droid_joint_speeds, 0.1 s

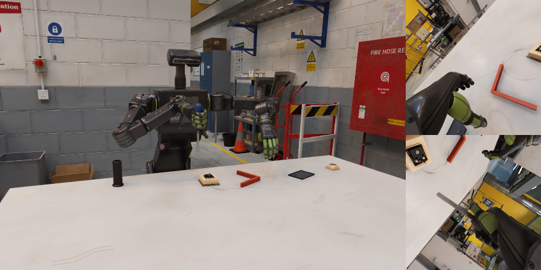R joints 64 26 -58 126 10 -90 -29, 529 -75 266, 86 -44 -24, 42 89 -16, 0, tips 68 95 79, 21 33 77, 5 27 66, -11 24 61, -28 39 74. L joints 85 67 -85 112 68 -59 35, 501 272 121, 0 0 -100, -96 26 0, 85, tips 15 3 125, 21 -97 125, 4 -97 125, -12 -98 122, -28 -97 106. Torso joints 326. Base. Camera 1666 -464 468, -92 34 -19, 34 94 1

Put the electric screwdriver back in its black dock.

[-0.01, 0.04, 0.02, 0.06, 0.01, -0.01, 0.01, 1.00, 0.000, 0.000, 0.000, 0.000, 0.000, 0.000, 0.000, 0.000, 0.000, 0.000, 0.000, 0.000, 0.000, 0.000, 0.000, 0.02, 0.00, 0.01, 0.06, -0.03, -0.04, 0.06, 0.11, 0.000, 0.000, 0.000, 0.000, 0.000, 0.000, 0.000, 0.000, 0.000, 0.000, 0.000, 0.000, 0.000, 0.000, 0.000, 0.000, -0.051, -0.085, 0.00]
